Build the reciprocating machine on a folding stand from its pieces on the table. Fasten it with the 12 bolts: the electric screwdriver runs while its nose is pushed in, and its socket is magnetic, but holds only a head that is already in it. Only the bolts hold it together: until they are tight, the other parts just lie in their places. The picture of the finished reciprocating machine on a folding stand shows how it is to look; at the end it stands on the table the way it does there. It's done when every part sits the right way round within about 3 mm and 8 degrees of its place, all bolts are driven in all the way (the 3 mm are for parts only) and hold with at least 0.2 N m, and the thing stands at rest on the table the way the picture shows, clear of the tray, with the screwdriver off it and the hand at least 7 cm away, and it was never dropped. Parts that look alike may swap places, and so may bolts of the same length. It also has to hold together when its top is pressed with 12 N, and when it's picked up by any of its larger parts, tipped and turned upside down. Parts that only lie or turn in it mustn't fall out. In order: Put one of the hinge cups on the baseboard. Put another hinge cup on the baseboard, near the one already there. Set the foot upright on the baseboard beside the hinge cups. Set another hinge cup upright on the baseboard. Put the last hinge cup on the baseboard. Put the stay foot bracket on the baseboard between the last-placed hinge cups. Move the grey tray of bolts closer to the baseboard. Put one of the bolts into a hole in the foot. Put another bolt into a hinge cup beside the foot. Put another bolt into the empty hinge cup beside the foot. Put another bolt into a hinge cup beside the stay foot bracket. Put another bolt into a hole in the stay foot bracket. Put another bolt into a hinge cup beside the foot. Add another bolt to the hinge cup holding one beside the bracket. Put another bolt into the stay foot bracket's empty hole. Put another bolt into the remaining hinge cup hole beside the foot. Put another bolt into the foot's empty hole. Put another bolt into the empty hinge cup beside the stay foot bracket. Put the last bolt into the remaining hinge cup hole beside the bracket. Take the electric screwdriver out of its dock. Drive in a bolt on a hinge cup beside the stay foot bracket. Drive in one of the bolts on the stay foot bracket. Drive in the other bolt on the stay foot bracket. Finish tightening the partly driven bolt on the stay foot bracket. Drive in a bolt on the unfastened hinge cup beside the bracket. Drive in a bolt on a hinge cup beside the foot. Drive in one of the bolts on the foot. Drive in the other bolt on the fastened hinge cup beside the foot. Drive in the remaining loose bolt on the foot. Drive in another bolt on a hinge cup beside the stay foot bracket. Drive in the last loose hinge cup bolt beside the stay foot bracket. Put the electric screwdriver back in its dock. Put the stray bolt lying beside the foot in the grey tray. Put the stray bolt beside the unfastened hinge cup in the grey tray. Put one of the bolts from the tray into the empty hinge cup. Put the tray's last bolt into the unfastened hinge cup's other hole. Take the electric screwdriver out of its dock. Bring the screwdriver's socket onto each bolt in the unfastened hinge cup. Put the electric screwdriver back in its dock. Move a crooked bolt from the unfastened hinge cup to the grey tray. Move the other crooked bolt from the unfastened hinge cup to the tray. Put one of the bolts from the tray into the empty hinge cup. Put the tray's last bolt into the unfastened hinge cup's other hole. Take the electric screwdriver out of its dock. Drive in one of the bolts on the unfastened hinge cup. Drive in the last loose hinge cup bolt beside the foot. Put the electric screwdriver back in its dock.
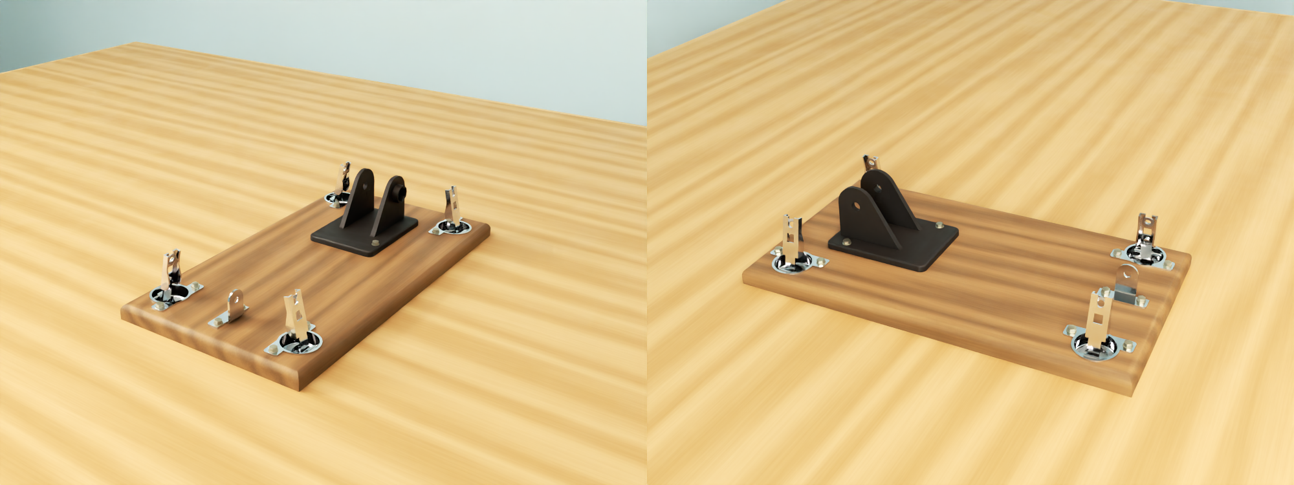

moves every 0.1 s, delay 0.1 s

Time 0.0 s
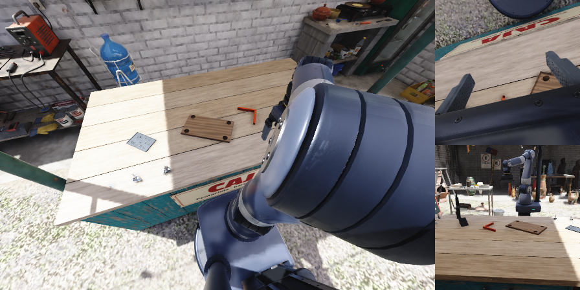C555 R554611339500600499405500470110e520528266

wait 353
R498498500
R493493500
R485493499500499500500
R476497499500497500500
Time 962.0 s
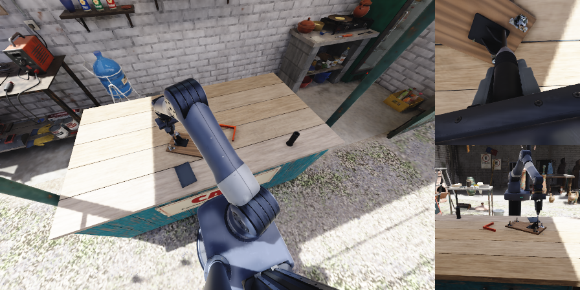C556 R430672390489598516418500442032e482566327

R500503499
hold
R501502499
hold
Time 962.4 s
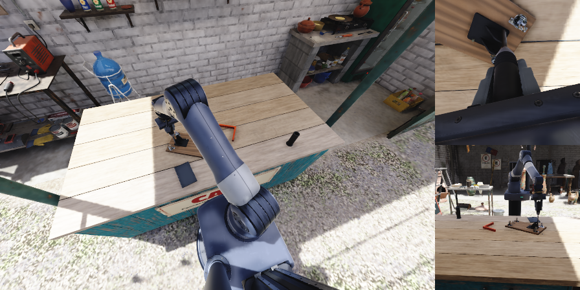C556 R430673390489598516418500442032e482567327

hold
hold
hold
hold
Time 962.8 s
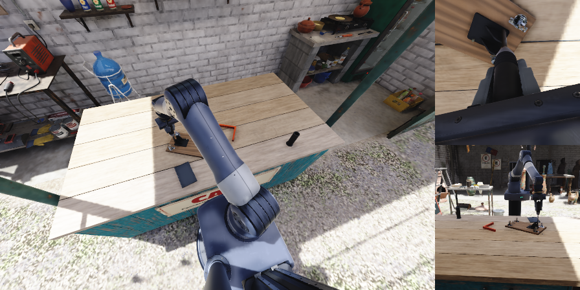C556 R430673390489598516419500442032e482567327

hold
R501503499
R501504499
hold
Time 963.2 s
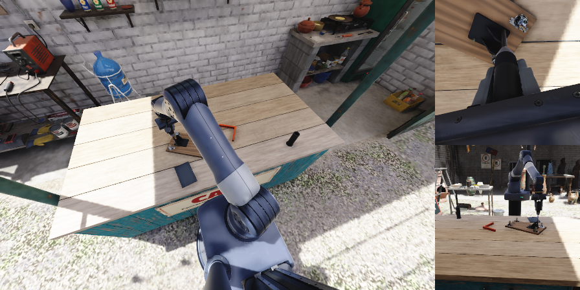C556 R430673390490598516419501442032e482567327

R501504499
hold
R500504498
hold
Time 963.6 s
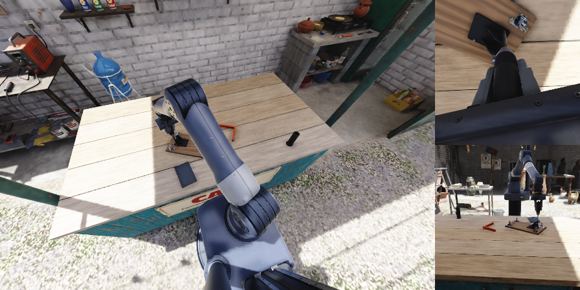C555 R427671396490598516418501442032e478565333

hold
R501504499
hold
hold
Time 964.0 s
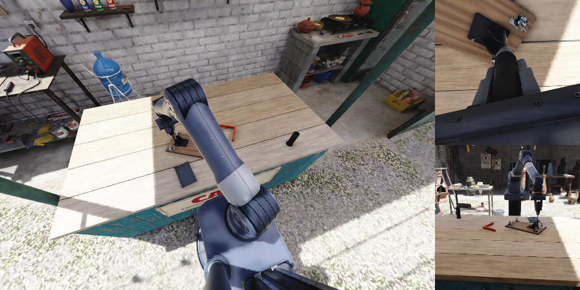C555 R427671395490598517418501442032e478565333

hold
hold
hold
hold
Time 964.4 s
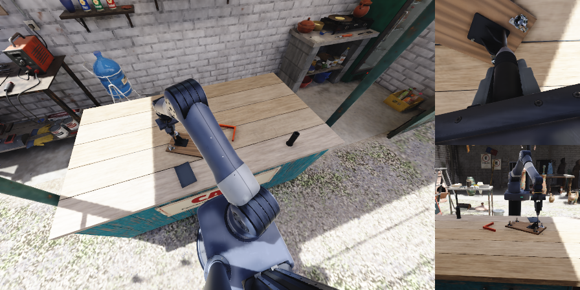C555 R427671396489598517418501442032e478565333

R502505499
hold
hold
hold
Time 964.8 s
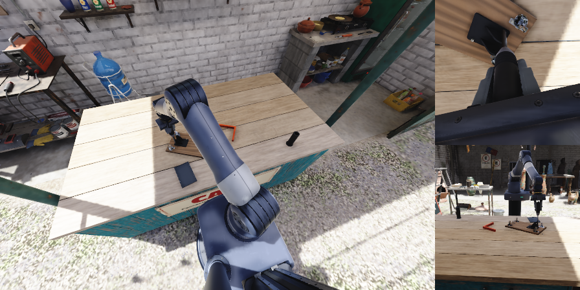C555 R427672395489598517418501442032e478565333

hold
R502504498
hold
hold
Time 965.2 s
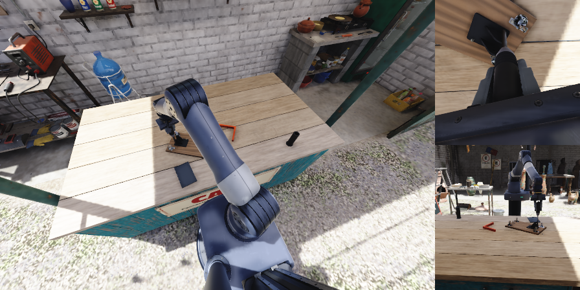C555 R427672395489598517418500442032e478565333

hold
hold
R500504498
hold
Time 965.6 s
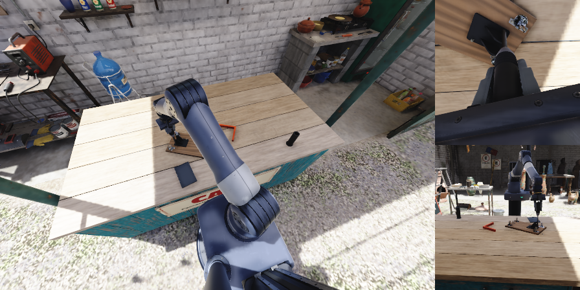C555 R427672395488598516418500442032e478565333

hold
hold
hold
hold
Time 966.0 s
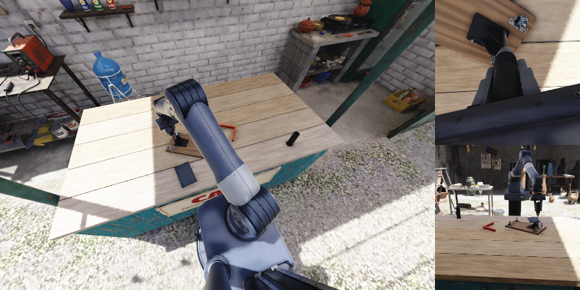C555 R427672396488598516418499442032e478565333

hold
hold
hold
hold
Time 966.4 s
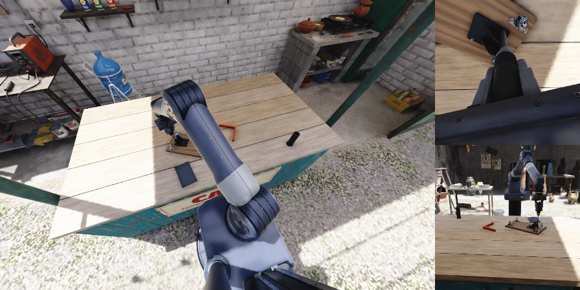C556 R430674390491598517419503442033e481567327

R503505500
hold
hold
hold
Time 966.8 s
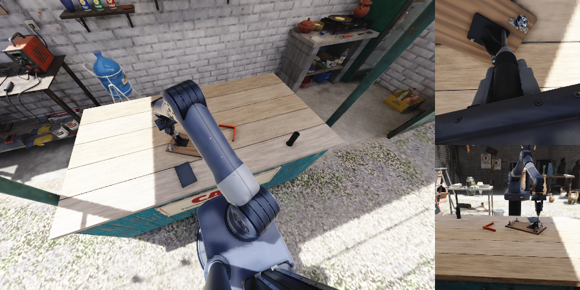C556 R430674390491598517419502442033e481568327

hold
hold
hold
hold
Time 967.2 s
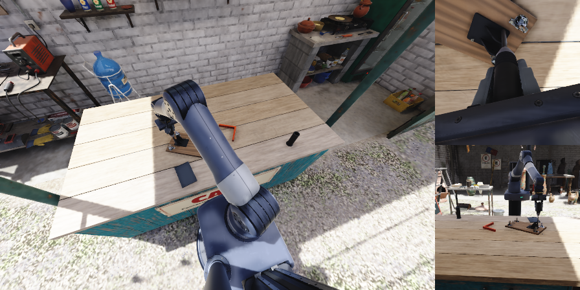C556 R430674390491598517419502442033e481568327

hold
hold
hold
hold
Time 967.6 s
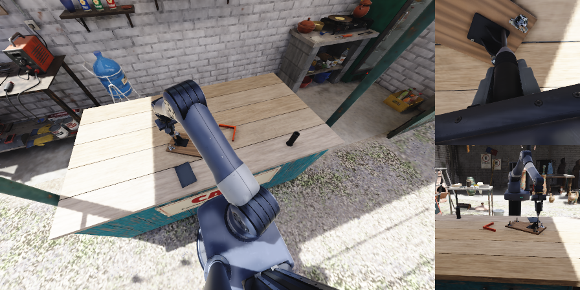C556 R430674390490598517419502442033e481568327

hold
hold
hold
hold
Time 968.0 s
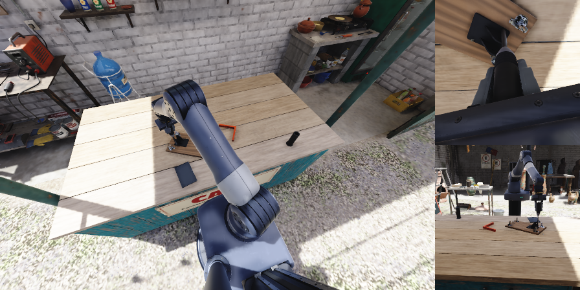C556 R430674390490598517418502442033e481568327

hold
hold
hold
hold
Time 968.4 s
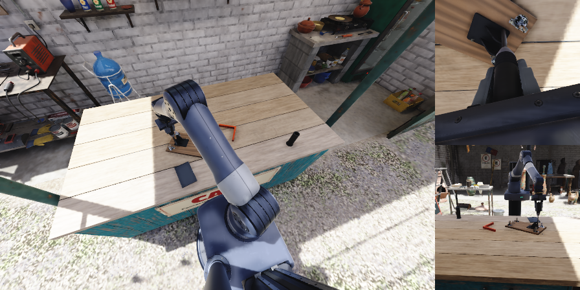C556 R430674390490598517418502442033e481567327

hold
hold
hold
hold
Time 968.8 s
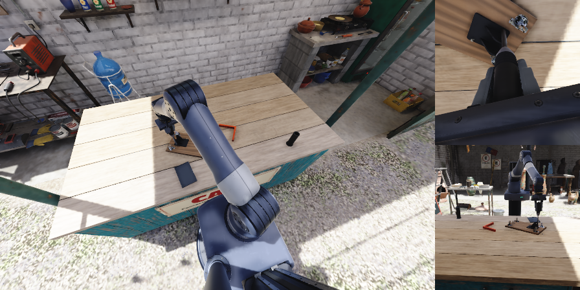C556 R430674390490598517418501442033e481567327

hold
hold
hold
hold
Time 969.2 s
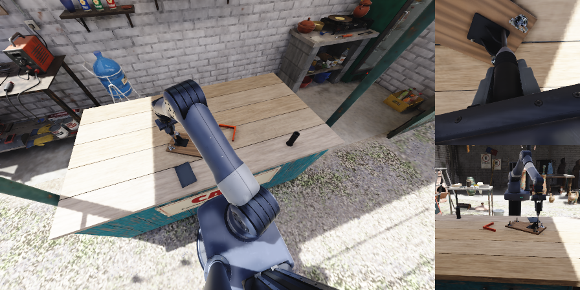C556 R430674390490598516418501442033e481567328

hold
hold
hold
hold
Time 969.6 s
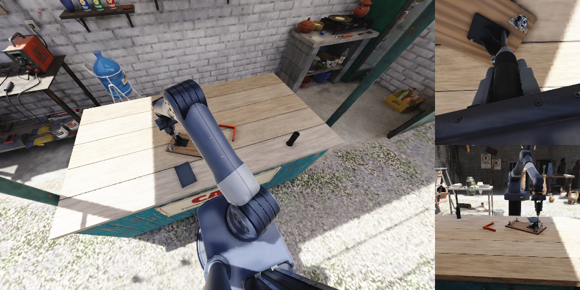C556 R430674390490598516418501442033e481567328

hold
hold
hold
hold
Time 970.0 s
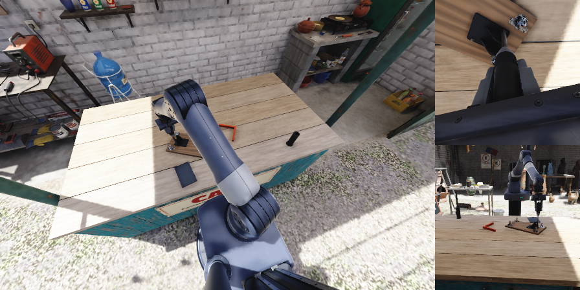C556 R430674390490598516418501442033e481567328

hold
hold
hold
hold
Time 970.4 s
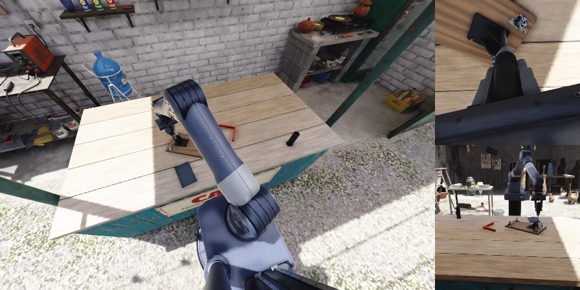C556 R430674390490598516418501442033e481567328

hold
hold
hold
hold
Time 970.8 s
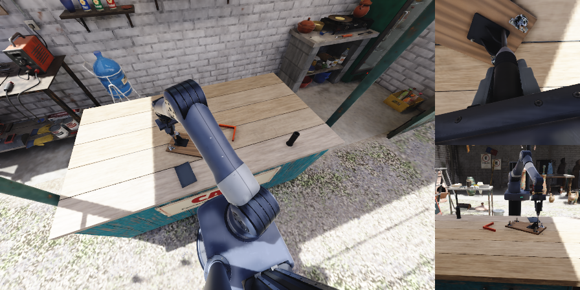C556 R430674390490598516418501442033e481567328

hold
hold
hold
hold
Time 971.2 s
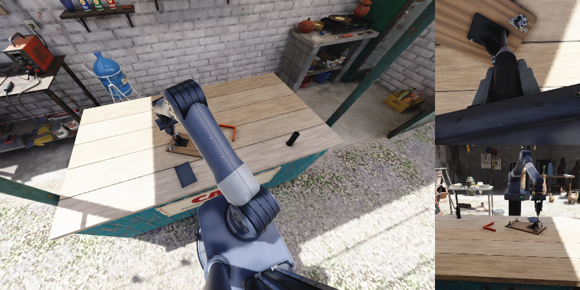C556 R430674390490598516418501442033e481567328

hold
hold
hold
hold
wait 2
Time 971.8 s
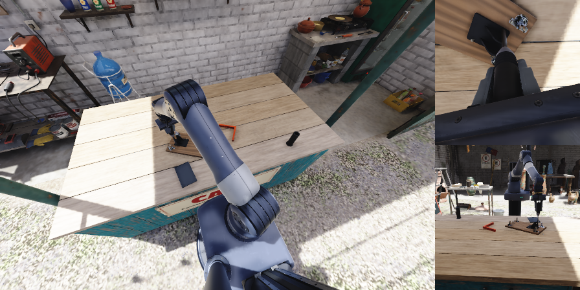C556 R430674390490598516418501442033e481567328

hold
hold
hold
hold
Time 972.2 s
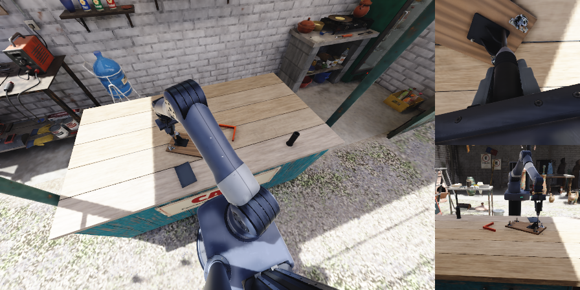C556 R430674390490598516418501442033e481567328

hold
hold
hold
hold
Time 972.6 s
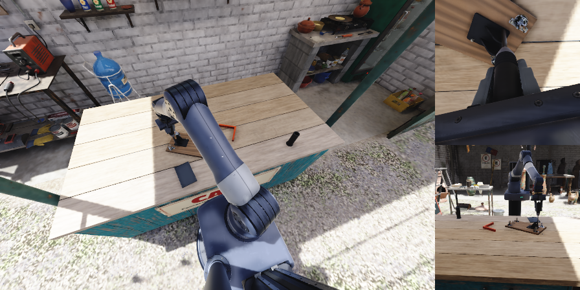C556 R430674390489598516418501442033e481567328

hold
hold
hold
hold
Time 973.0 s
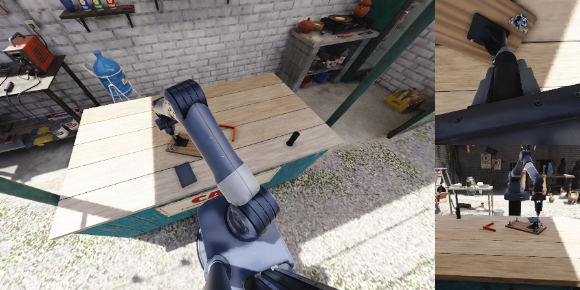C556 R430674390489598516418501442033e481567328

hold
hold
hold
hold
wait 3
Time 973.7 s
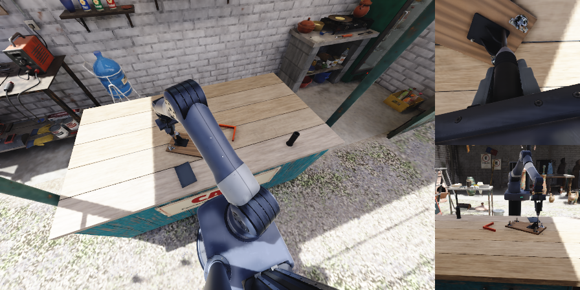C556 R430674390489598516418501442033e481567328

hold
hold
hold
hold
R501503498
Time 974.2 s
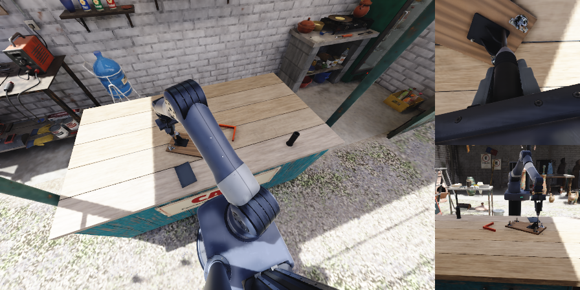C556 R430674390489598516418501442033e481567328

R500500498500500500500
R498498497502500498500
R494498494504500495500
R490500492506500492500
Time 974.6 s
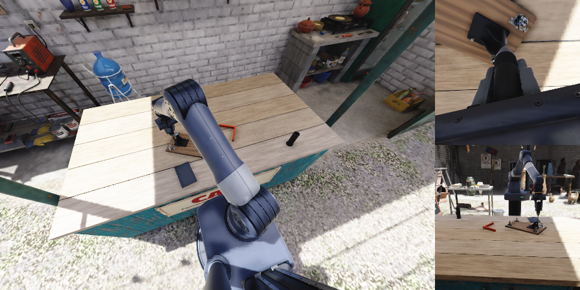C555 R426671395490598517418502443033e478565333

R488501491506500490500
R488501491506500490500
R488502490507500491500
R489503490507499491500
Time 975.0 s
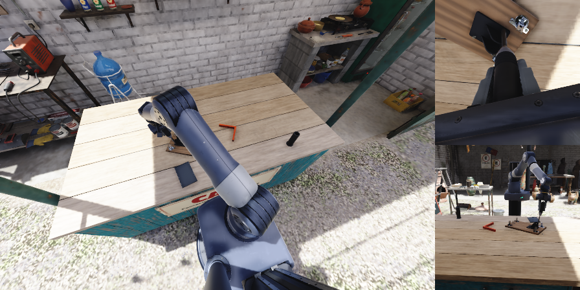C556 R425674386506596527420521444032e474570322

R489503491506499491500
R491503492505500493500
R494502494503500496500
R496500495502500497500
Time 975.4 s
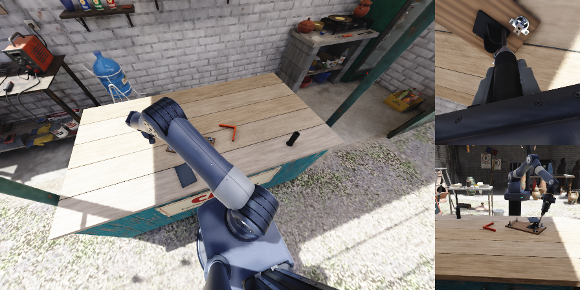C556 R420676382519591537424538446032e466576318

R498498497
R500497498500500500500
R500495499
R500493499
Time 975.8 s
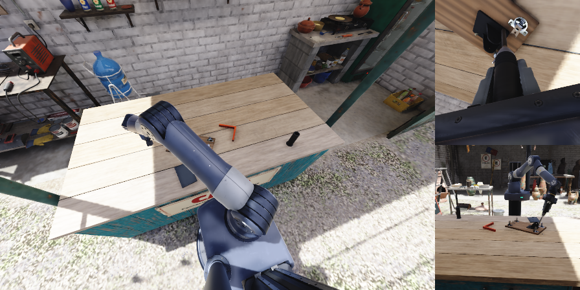C556 R419676381522590539426541447032e465577317

R500491499499500501500
R500488499499500502500
R501483499499500502500
R503479499498500503500
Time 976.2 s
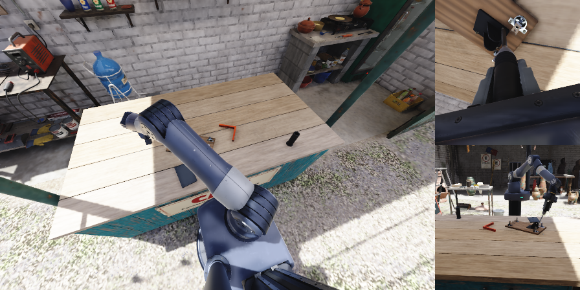C556 R418673381520590538425539447032e465575316

R507477500496500506500
R511477502494500509500
R513481503492500512500
R513486503492500512500
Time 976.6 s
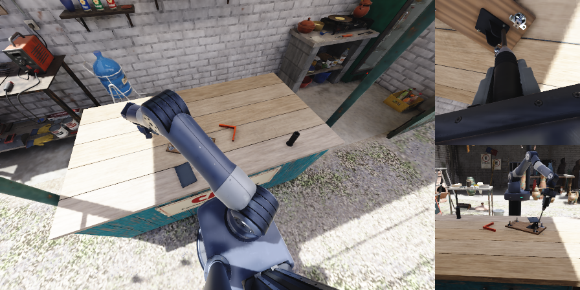C556 R420664381512594532422529444032e472567316

R513490503493500511500
R512494503493500510500
R510498502494500509500
R507502501496500507500
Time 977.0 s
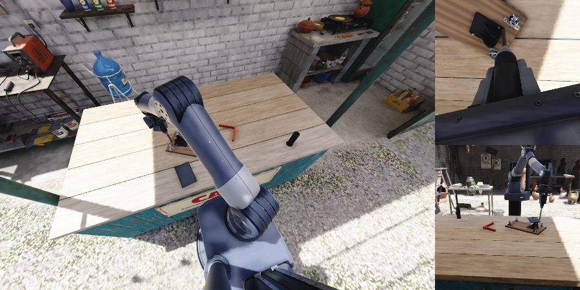C556 R425660383496598521419509442032e481560319

R505504500497500504500
R503505499
hold
hold
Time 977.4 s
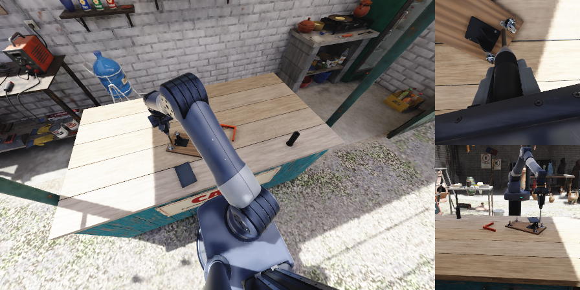C556 R427662384489598516419500442032e483560321

R502498499
hold
hold
R501498499500500501500
hold
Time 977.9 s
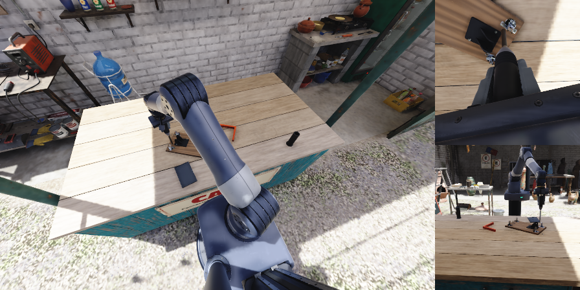C556 R427662383489598516419500442032e483560321

hold
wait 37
R502502500
R502506500
R502509499
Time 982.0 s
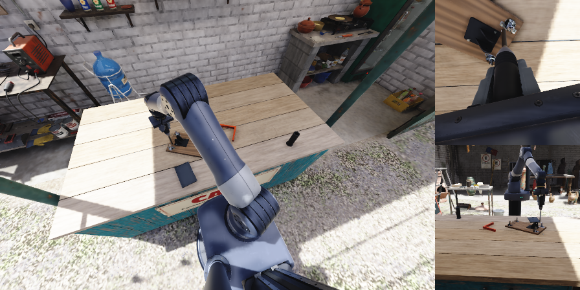C556 R427663384488598516419500442032e483560321

R502510499
R502510499
R501508499
R501506499
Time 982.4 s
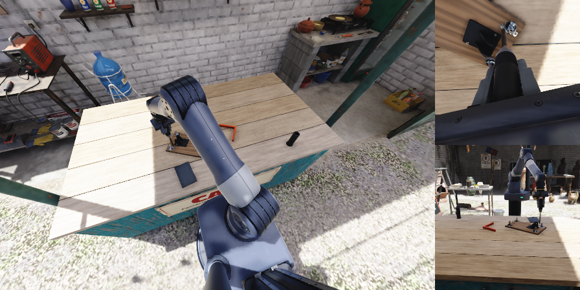C556 R427668384488598516419500442032e482562323

R501505499
R501504499
R501502499
R501501500
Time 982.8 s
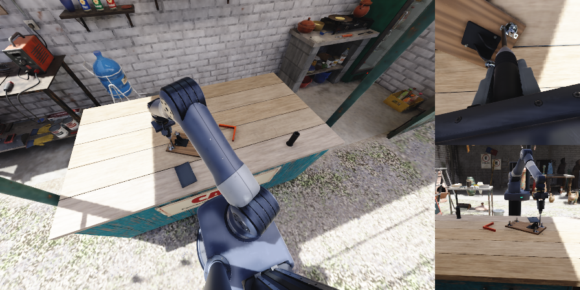C556 R427671383488598516419500442032e481564324

R501500500
R502500500
R502500499
R501501499
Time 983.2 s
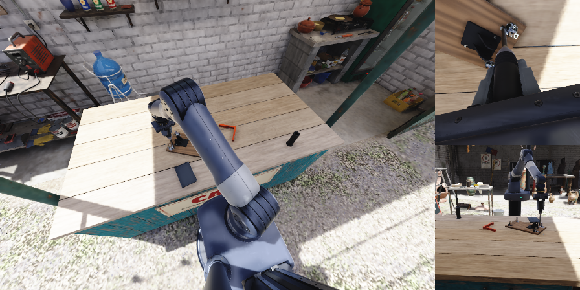C556 R427672384488598516419500442032e481564324

R501501499
R501502499
R502503500
R501504500
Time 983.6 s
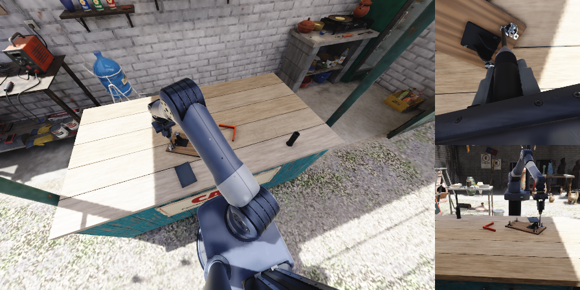C556 R427673384488598516419500442032e480565324

R501504499
hold
R501504498
hold
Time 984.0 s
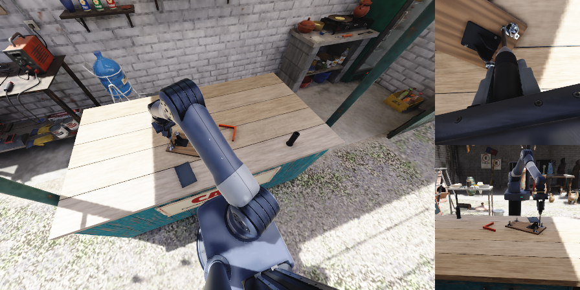C556 R427673384489598516419501442032e480565324

hold
R501503499
R501502499
hold
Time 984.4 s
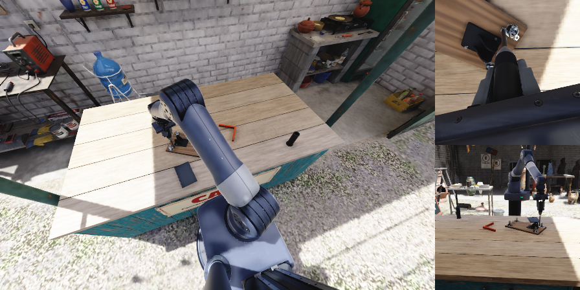C556 R427674384489598516419501442032e480565324

hold
hold
hold
hold
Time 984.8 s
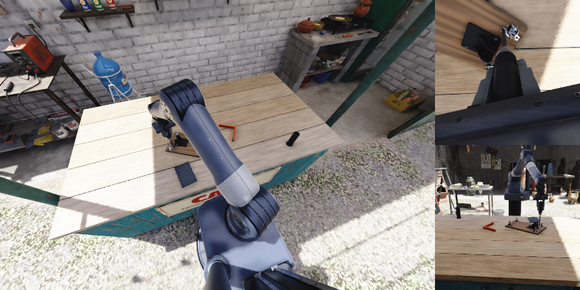C556 R427674384489598516419501442032e480565324

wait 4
R500503499
R501504499
hold
R501504499
